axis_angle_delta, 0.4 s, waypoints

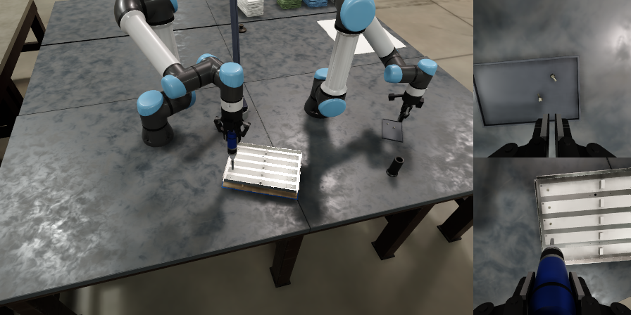R 387 -127 236, 0 0 -100, 50 86 0, 38. L 284 743 65, 0 0 -100, -81 59 -1, 6. Camera 1227 -321 1076, -65 16 -74, 24 97 0

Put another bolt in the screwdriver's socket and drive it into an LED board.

right position: 0.0 0.0 0.2; rotation: -0.85 -0.52 -0.08 0.1; gripper: 0.0
left position: 0.0 -0.4 -0.1; rotation: -0.01 -0.02 -1.00 16.0; gripper: 0.7
